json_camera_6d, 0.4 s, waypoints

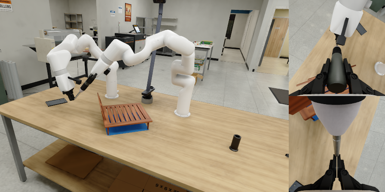R -466 4 1121, 25 91 33, -17 38 -91, 2. L -316 -106 1047, -67 63 38, -4 -55 84, 31. Camera 646, 5 -92 -38
{"right": {"position": [-0.466, 0.004, 1.121], "rotation": [0.952, -0.174, -0.254, -0.174, 0.376, -0.910], "gripper": 0.002}, "left": {"position": [-0.316, -0.106, 1.047], "rotation": [-0.740, -0.546, -0.393, -0.041, -0.546, 0.837], "gripper": 0.031}}

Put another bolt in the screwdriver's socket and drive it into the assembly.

{"right": {"position": [-0.465, 0.004, 1.121], "rotation": [0.953, -0.177, -0.246, -0.165, 0.377, -0.911], "gripper": 0.005}, "left": {"position": [-0.317, -0.106, 1.047], "rotation": [-0.734, -0.550, -0.398, -0.043, -0.547, 0.836], "gripper": 0.000}}
